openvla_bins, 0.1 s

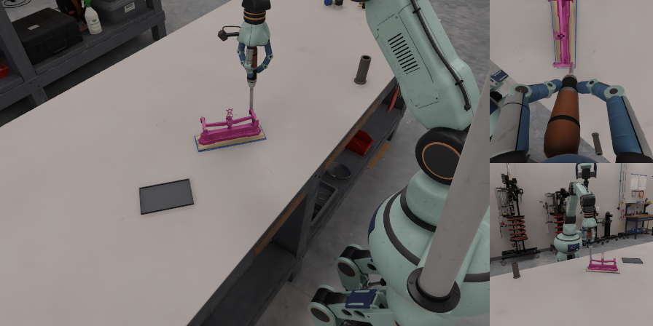R 22 -281 1104, -3 72 69, 26 -66 71, 23, tips 0 -24 144, 14 8 142, -17 5 142. Base. Camera 836, -1 -69 -73

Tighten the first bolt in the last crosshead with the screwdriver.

128 128 128 128 128 128 15 128 128 128 128 128 128 129 129 127 128 128 128
